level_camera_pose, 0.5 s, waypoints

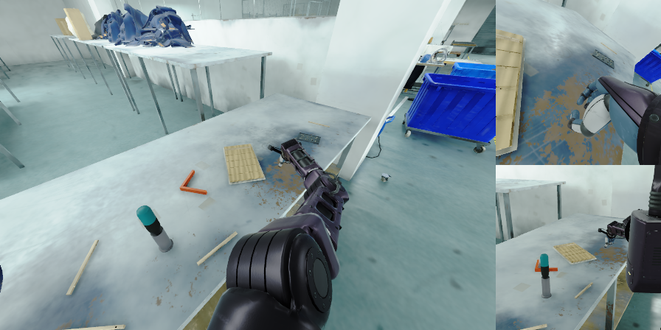R 164 545 664, -21 97 10, 48 1 88, 5, tips 15 27 91, 15 52 92, 5 36 62, -8 34 55, -18 33 50. Base. Head -70 39. Camera 606, 0 64 77, 100 1 0
R541636416479597510548501588005t500500500i500500500m500500500r500500500l500500500 B500500500 E500500

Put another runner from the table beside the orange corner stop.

R540634414480597511548500588005m499500499l500500499 B537588411 E501500
